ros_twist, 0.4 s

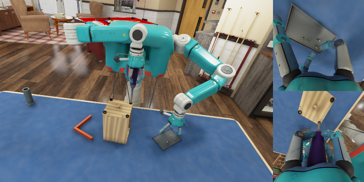R 405 8 338, 4 0 -100, -95 32 -3, 25, tips 0 -19 123, 18 0 123, 0 19 122, -19 0 123. L 426 265 51, 0 0 -100, -89 -46 0, 14, tips 0 14 111, 96 0 109, 0 -14 111, -96 0 109. Base. Camera 1038 39 695, -83 -1 -55, -9 99 11

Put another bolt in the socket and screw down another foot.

right_twist: {linear: {x: 0.004, y: 0.000, z: -0.002}, angular: {x: 0.00, y: 0.00, z: 0.00}}
right_gripper: {position: 0.010}
right_thumb: {thumb_x: 0.000, thumb_y: 0.000, thumb_z: 0.000}
right_index: {index_x: 0.000, index_y: 0.000, index_z: 0.000}
right_middle: {middle_x: 0.000, middle_y: 0.000, middle_z: 0.000}
right_ring: {ring_x: 0.000, ring_y: 0.000, ring_z: 0.000}
left_twist: {linear: {x: 0.000, y: 0.000, z: 0.000}, angular: {x: 0.00, y: 0.00, z: 0.00}}
left_gripper: {position: 0.014}
left_thumb: {thumb_x: 0.000, thumb_y: 0.000, thumb_z: 0.000}
left_index: {index_x: 0.000, index_y: 0.000, index_z: 0.000}
left_middle: {middle_x: 0.000, middle_y: 0.000, middle_z: 0.000}
left_ring: {ring_x: 0.000, ring_y: 0.000, ring_z: 0.000}
cmd_vel: {linear: {x: 0.000, y: 0.000}, angular: {z: 0.000}}
